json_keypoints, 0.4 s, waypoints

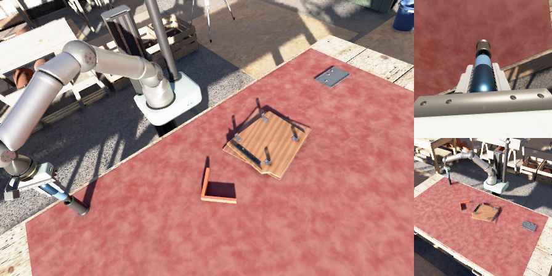R 363 -543 175, 1 -1 -100, -35 -94 0, 32. Base. Camera 1001 -239 808, -57 27 -77, 58 80 -15
{"arm": {"points": [362.3, -541.7, 295.1, 372.6, -518.0, 175.0, 354.4, -567.1, 175.2]}, "base": [0.0, 0.0, 0.000]}

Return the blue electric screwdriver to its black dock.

{"arm": {"points": [363.2, -542.5, 283.0, 368.1, -533.4, 163.0, 360.7, -553.4, 163.1]}}
